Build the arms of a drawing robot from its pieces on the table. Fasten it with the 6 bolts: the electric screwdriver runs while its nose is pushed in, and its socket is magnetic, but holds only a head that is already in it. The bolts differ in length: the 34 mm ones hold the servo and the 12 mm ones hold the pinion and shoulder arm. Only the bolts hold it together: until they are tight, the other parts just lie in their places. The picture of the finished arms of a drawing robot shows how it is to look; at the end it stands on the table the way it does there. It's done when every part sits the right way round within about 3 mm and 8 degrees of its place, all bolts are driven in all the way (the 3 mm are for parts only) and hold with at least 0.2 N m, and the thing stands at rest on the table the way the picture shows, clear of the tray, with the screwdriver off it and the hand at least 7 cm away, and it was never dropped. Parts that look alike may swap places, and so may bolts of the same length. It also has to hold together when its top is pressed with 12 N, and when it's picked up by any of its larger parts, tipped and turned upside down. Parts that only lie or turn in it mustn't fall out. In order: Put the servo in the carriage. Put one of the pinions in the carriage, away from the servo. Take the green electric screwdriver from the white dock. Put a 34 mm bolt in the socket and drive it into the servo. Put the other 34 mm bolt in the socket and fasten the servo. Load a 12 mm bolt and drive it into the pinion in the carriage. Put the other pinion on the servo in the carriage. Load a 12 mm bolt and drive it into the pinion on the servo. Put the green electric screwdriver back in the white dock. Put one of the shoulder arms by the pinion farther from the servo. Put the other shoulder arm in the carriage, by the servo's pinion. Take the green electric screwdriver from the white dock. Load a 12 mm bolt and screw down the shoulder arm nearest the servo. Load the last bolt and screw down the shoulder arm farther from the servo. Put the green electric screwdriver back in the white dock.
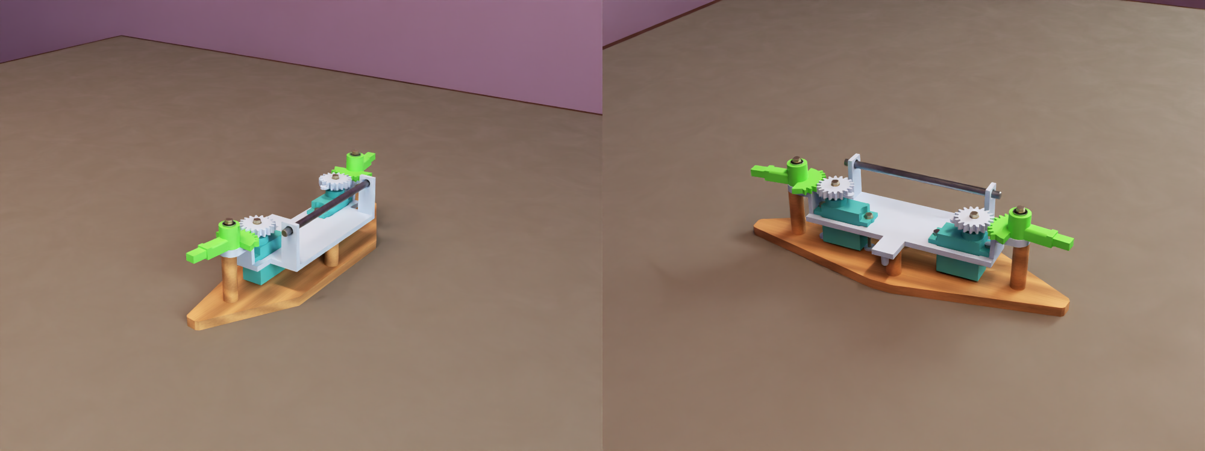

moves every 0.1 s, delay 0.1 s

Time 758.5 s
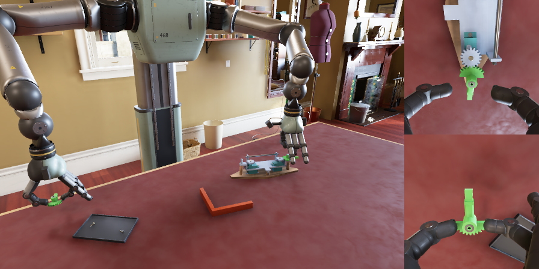C520 R399612412500600499586500552030t500474629i523578645m500521629r477588641e355492449 L579606475500600503493497600045t500532629i523398629m500470631r477398629e593503538

R544497520500487500500
R545497520500487500500
R543497520500488500500
R543495519500488500500
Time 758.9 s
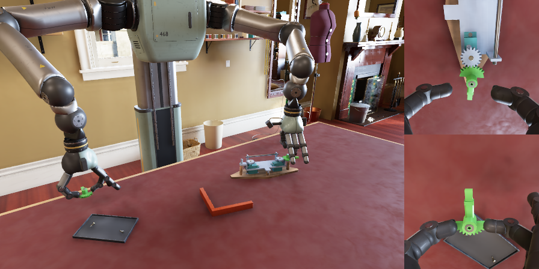C520 R416611419500600499576500565030t500474629i523578645m500521629r477588641e363495443 L579606475500600503493497600045t500532629i523398629m500470631r477398629e593503538

R542494519500487500500e527508481
R543495520500487500500
R543495520500487501500
R542496521500488501500
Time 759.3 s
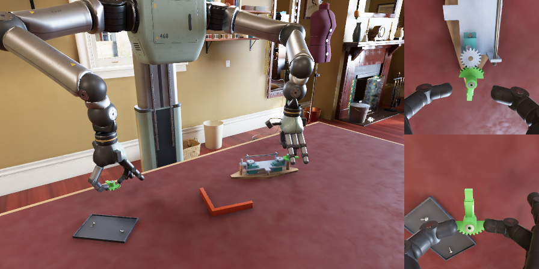C520 R435609427500600499562501579030t500474629i523578645m500521629r477588641e374499435 L579606475500600503493497600045t500532629i523398629m500470631r477398629e593504538

R541496521500488500500
R542495520500487500500
R542495518500487500500
R543496518500488500500
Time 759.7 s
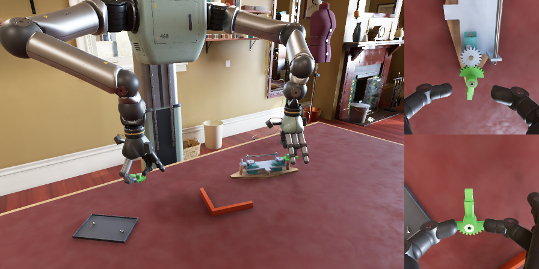C520 R453608435499600499545501589030t500474629i523578645m500521629r477588641e391503429 L579606475500600503493497600045t500532629i523398629m500470631r477398629e593504538

R543497518500488500500e546506491
R543497519500487500500
R542496519500487500500
R542496520500488500500
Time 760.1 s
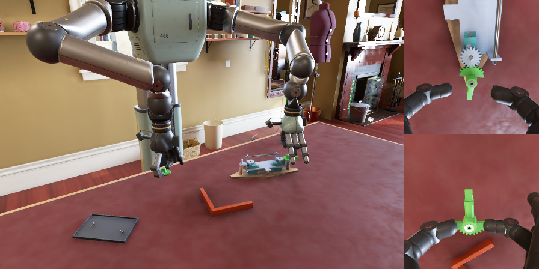C520 R472607442499600499528501596030t500474629i523578645m500521629r477588641e410506426 L579606475500600503493497600045t500532629i523398629m500470631r477398629e593503538

R542497521500488500500e553494499
R542497521500488500500
R543496520499487500500
R542496520500487500500e551494509
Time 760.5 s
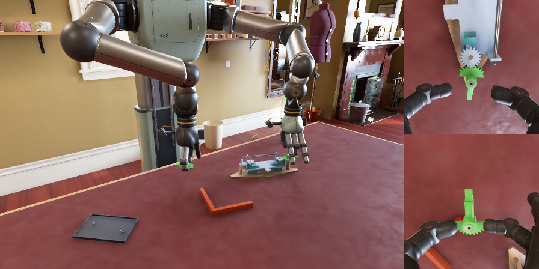C520 R491605450499600499510501600030t500474629i523578645m500521629r477588641e432505426 L579606475500600503493497600045t500532629i523398629m500470631r477398629e593503538

R542495518500488500500e552485511
R542494518500488500500
R543495520500487500500
R542497520500487500500
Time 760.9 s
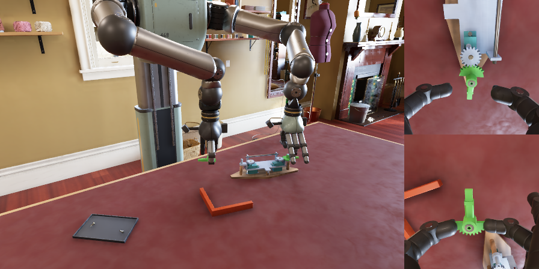C520 R510604458499600499490501600030t500474629i523578645m500521629r477588641e453501432 L579606475500600503493497600045t500532629i523398629m500470631r477398629e593503538

R541497519499488500500
R539498518500488499500
R534500516500489499500
R527503512500492500500
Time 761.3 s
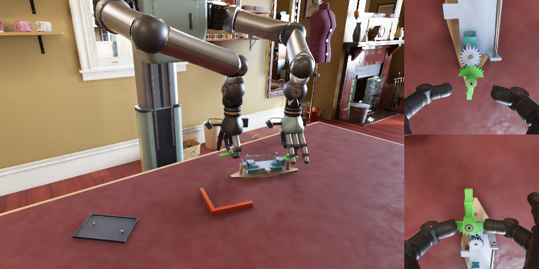C520 R528603466499600499472501596030t500474629i523578645m500521629r477588641e469501442 L580606475500600503493497600045t500532629i523398629m500470631r477398629e593503538

R517506508500495500500
R508508505500497499500
R502508502
R500505501
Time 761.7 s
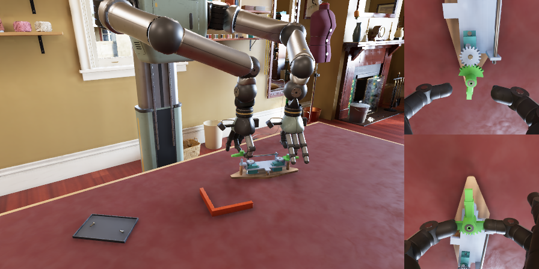C520 R536607469499600499465501594030t500474629i523578645m500521629r477588641e474503447 L579606475500600503493497600045t500532629i523398629m500470631r477398629e593503538

R499502500
hold
hold
hold
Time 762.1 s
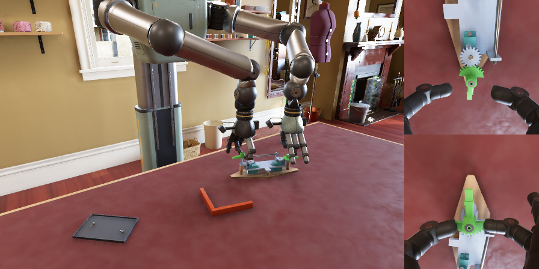C520 R536607469499600499465501594030t500474629i523578645m500521629r477588641e474503447 L579606475500600503493497600045t500532629i523398629m500470631r477398629e593503538

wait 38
Rm500487493
hold
hold
hold
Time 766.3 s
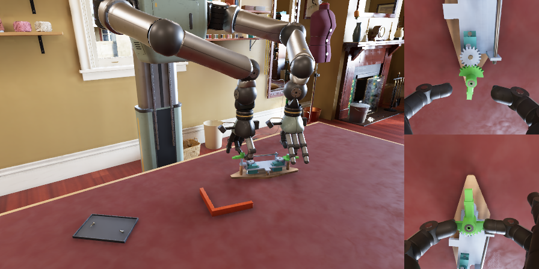C520 R536607469499600498465501594030t500473630i523578645m500521629r477588641e474503447 L579606475500600503493497600045t500532629i523398629m500470631r477398629e593503538

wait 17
Rm500488494
hold
R498499500499500501500
R498500501498500501500
R499500501498500501500
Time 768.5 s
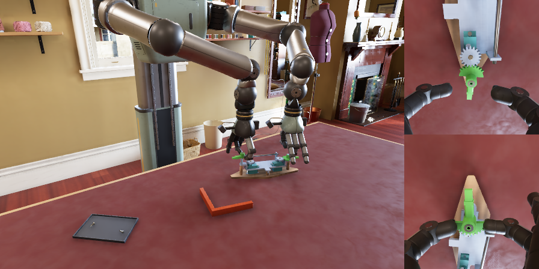C520 R535607469498600498465502594030t500473630i523578645m500521629r477588641e475503448 L579606475500600503493497600045t500532629i523398629m500470631r477398629e593503538

R499501501
R499502500
R499502500
R498501500
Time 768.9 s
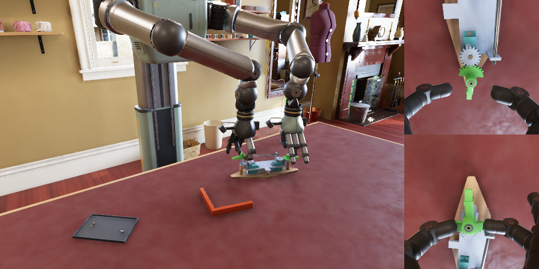C520 R536608469498600496465503594030t500473630i523578645m500521629r477588641e476503449 L579606475500600503493497600045t500532629i523398629m500470631r477398629e593503538

hold
R498500500
R499500500
hold
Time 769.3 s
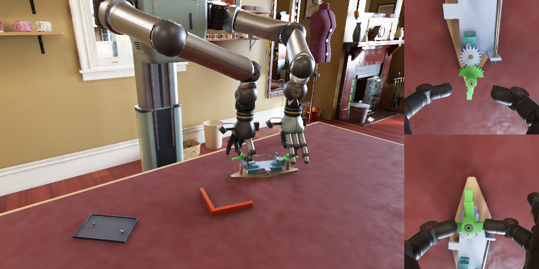C520 R536609468498600496465503594030t500473630i523578645m500521629r477588641e476504449 L579606475500600503493497600045t500532629i523398629m500470631r477398629e593503538

R499500501
R499500502
R499500502
R498500501
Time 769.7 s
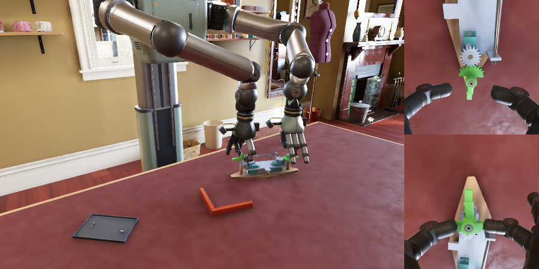C520 R536609469498600496465503594030t500473630i523578645m500521629r477588641e476504449 L579606475500600503493497600045t500532629i523398629m500470631r477398629e593503538

hold
R498501500
R498502500
R498502500499500501500
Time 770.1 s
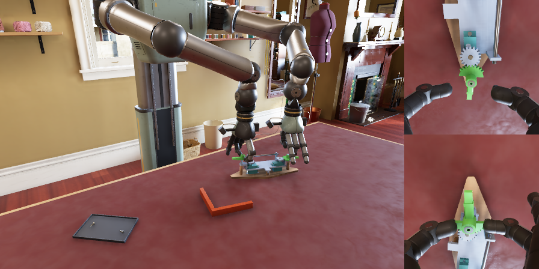C520 R535610469497600496465503594030t500474630i523578645m500521629r477588641e476504449 L579606475500600503493497600045t500532629i523398629m500470631r477398629e593503538

R499502500499500503500
R499502500498500505500
R499501501498500506500
R499501501498500506500
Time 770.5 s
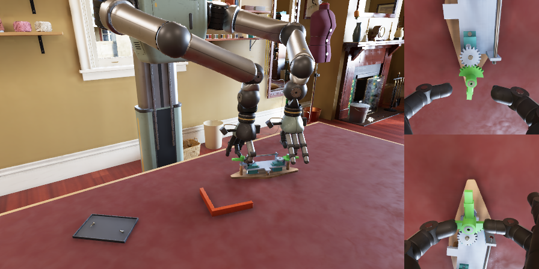C520 R535611469491599494465502594030t500474630i523578645m500521628r477588641e480505454 L579606475500600503493497600045t500532629i523398629m500470631r477398629e593503538

R498502500498500504500m500488495
R498502500499499503500
R498500500499498501500
R497500500499498500500
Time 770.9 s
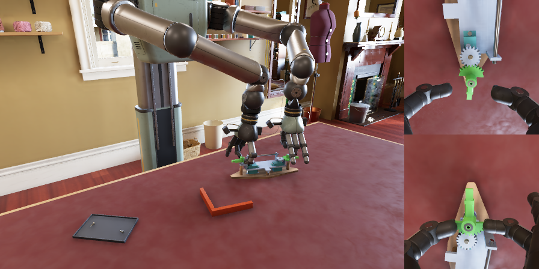C520 R535612469486599492463502593030t500474630i523578645m500521629r477588641e483505458 L580606475500600503493497600045t500532629i523398629m500470631r477398629e593503538

R497500500500500500500
R498500500500503500500
R498499500500504500500
R498499500
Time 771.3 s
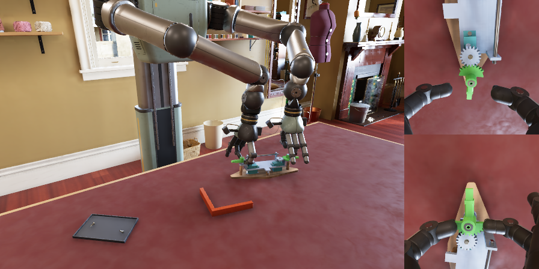C520 R535612469486599492466503594030t500474630i523578645m500521629r477588641e483505458 L579606475500600503493497600045t500532629i523398629m500470631r477398629e593503538

R498500500500499500500
R498500500500497500500
R498499500500497500500
R498499500
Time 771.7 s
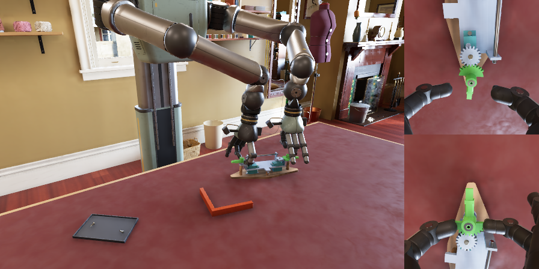C520 R535612469486599492463502593030t500474630i523578645m500521629r477588641e483505458 L579606475500600503493497600045t500532629i523398629m500470631r477398629e593503538

hold
R498499500500503500500
R498500500500505500500
R499500500500503499500
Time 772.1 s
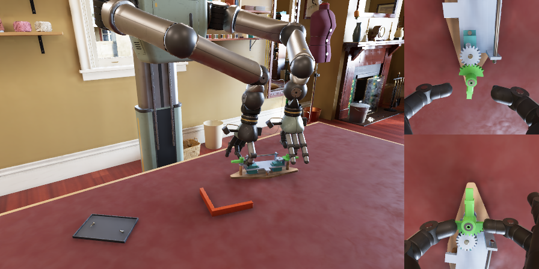C520 R535612469486599493467502594030t500474630i523578645m500521629r477588641e483506458 L579606475500600503493497600045t500532629i523398629m500470631r477398629e593503538

R499499500500499498500
R499500500501496498500
R499500501501495497500
R499500501501497495500
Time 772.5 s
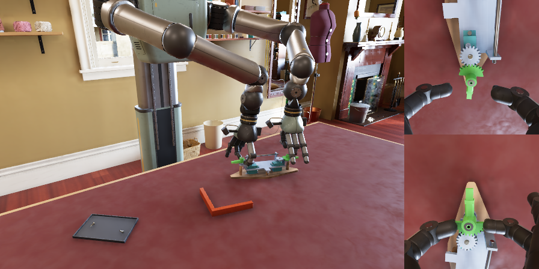C520 R535612469489599493463503593030t500474630i523578645m500521629r477588641e482506456 L579606475500600503493497600045t500532629i523398629m500470631r477398629e593503538

R500500501502501495500e492497490
R500499501502504495500
R500499501502505495500
R499499501501503496500
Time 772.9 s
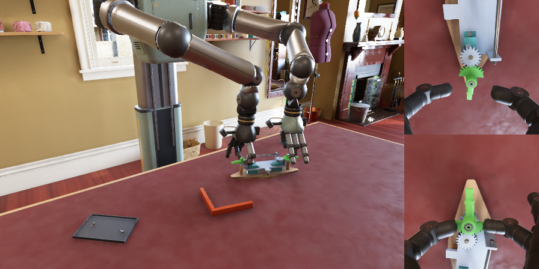C520 R535613469496600495467503594030t500474630i523578645m500521629r477588641e478505451 L579606475500600503493497600045t500532629i523398629m500470631r477398629e593503538

R499499501501499498500
R499500501500496500500
R499500501500495500500
hold
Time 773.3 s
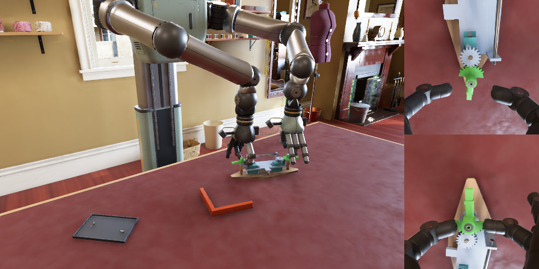C520 R536613469498600496463503593029t500474630i523578645m500521629r477588641e477505450 L579606475500600503493497600045t500532629i523398629m500470631r477398629e593503538

R498499500500501500500
R498499500500502500500
R498500500500502500500
R498501500
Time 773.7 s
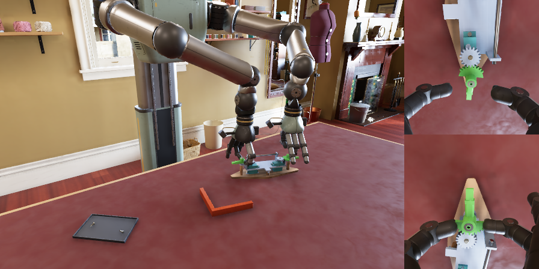C520 R536613469498600496465503594029t500474630i523578645m500521629r477588641e477505450 L579606475500600503493497600045t500532629i523398629m500470631r477398629e593503538

hold
R499500500
R499500499
R498501499
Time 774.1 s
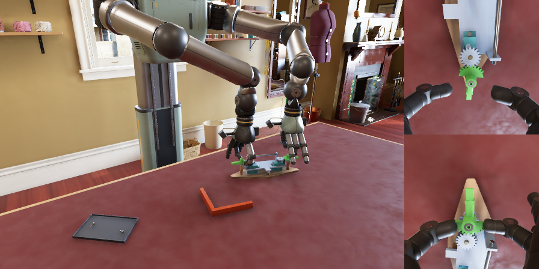C520 R536613469497600496465503594029t500474630i523578645m500521629r477588641e477505450 L579606475500600503493497600045t500532629i523398629m500470631r477398629e593503538

R498501500
R498501500
hold
R498501500
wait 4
Rt500507497m500490496
Rt500503499m500496499
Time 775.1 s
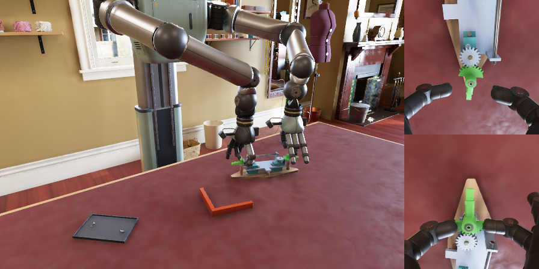C520 R536614469498600496465503594029t500474629i523578645m500521629r477588641e477506450 L579606475500600503493497600045t500532629i523398629m500470631r477398629e593503538

Rt500499500m500500501r500501500
Rm500501500
Rm500500499
Rm500501500r500500501
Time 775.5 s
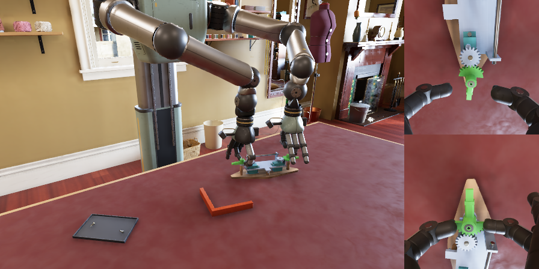C520 R535614469498600496465503594031t500473629i523578645m500521629r477588640e477506450 L579606475500600503493497600045t500532629i523398629m500470631r477398629e593503538

Rt500498500m500502500r500498501
Rt500493501i500503499m500507501r500501499
Rt500492501i500514492m500509501r500506496
Rt500496500i500517490r500514490
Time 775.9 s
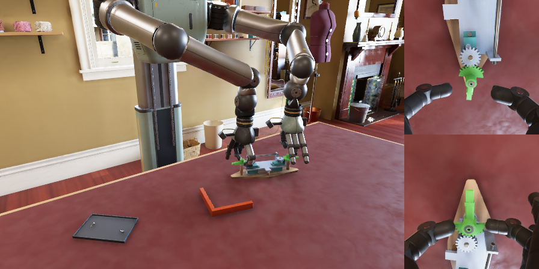C520 R535614469497600496465503594041t500468630i523582643m500527629r477586642e477506450 L579606475500600503493497600045t500532629i523398629m500470631r477398629e593503538

Rt500499499i500516489m500503501r500512491
Rt500501499i500512491r500506495
Ri500508494r500504497
R499497501i500505496
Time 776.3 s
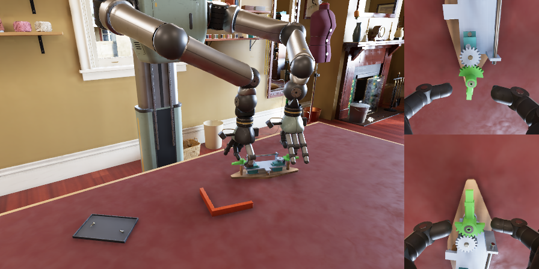C520 R535614469498600496465503594045t500468629i523600631m500530630r477594637e477506450 L579606475500600503493497600045t500532629i523398629m500470631r477398629e593503538

R499494501r500505496
R499488501i500501499r500504496
R499484501r500504496
R499484500
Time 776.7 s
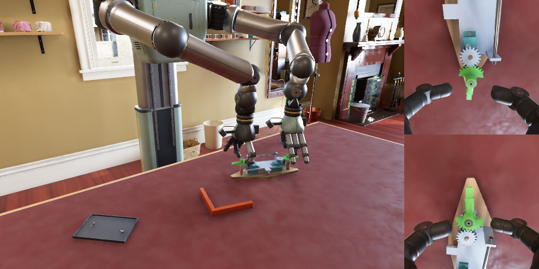C520 R536610469498600496465503594045t500468629i523602630m500530630r477597634e476503449 L579606475500600503493497600045t500532629i523398629m500470631r477398629e593503538

R498486499
R498491499r500504496
hold
hold
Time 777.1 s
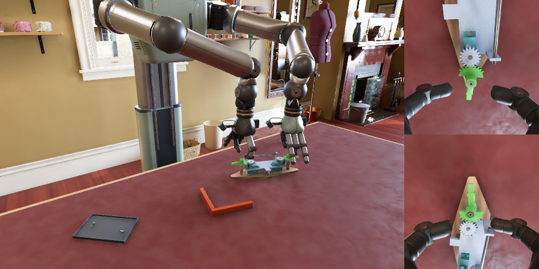C520 R536606469498600496465503594044t500468629i523602629m500530630r477597634e476501448 L579606475500600503493497600045t500532629i523398629m500470631r477398629e593503538

hold
hold
hold
hold
R499499501
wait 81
R498497500 L499497500
R499494500 L498493500
R499491500 L498490500
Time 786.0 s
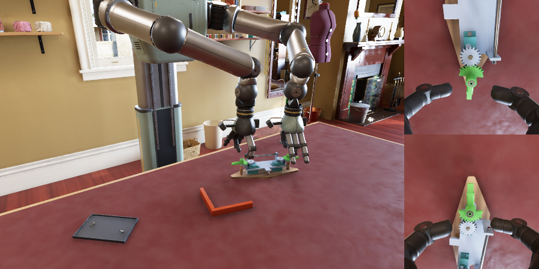C520 R536605469498600496465503594044t500468629i523602629m500530630r477597634e476501448 L579605475500600503493497600045t500532629i523398629m500470631r477398629e593503538

R498488500 L499488501
R498488500 L499488501
R498489501 L499489501e501492497
R498492502 L499493501
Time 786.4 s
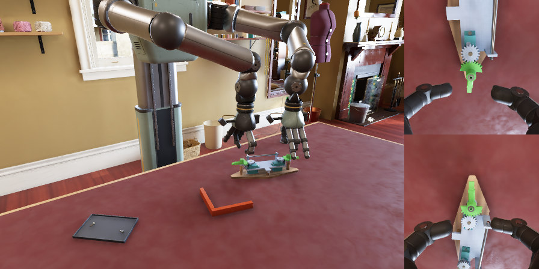C520 R535601469498600496465503594044t500468629i523602629m500530630r477597634e475498447 L579601475500600503493497600045t500532629i523398629m500470631r477398629e594500538

L499496500
hold
hold
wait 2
B494504500
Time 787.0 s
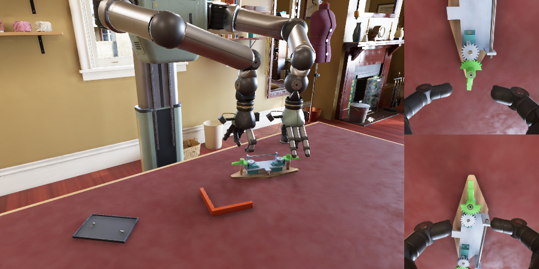C520 R535600469498600496465503594044t500468629i523602629m500530630r477597634e475498447 L580600475500600503493497600045t500532629i523398629m500470631r477398629e594499538

B483513500
B471522500
B463529500
B456533501
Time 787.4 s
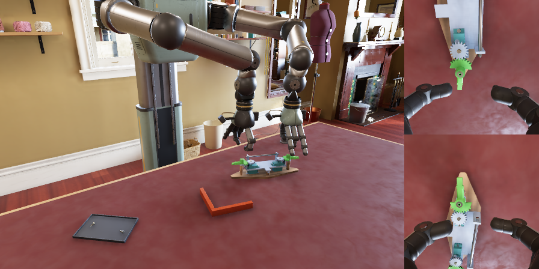C520 R536600479498600496465503594044t500468629i523602629m500530630r477597634e476498460 L580600485500600504493496600045t500532629i523398629m500470631r477398629e595499552

B454535500
B457533500
B464528500
B474519500
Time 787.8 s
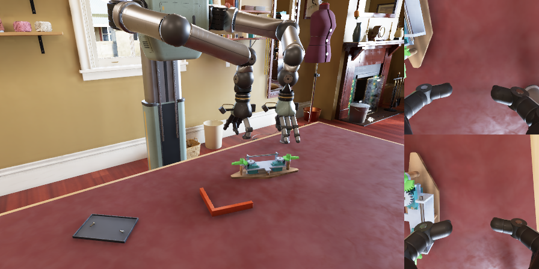C520 R538599505498600495465503594044t500468629i523602629m500530630r477597634e478498483 L582599511500600503493497600045t500532629i523398629m500470631r477398629e597499575

B485511500
R498500497
hold
hold
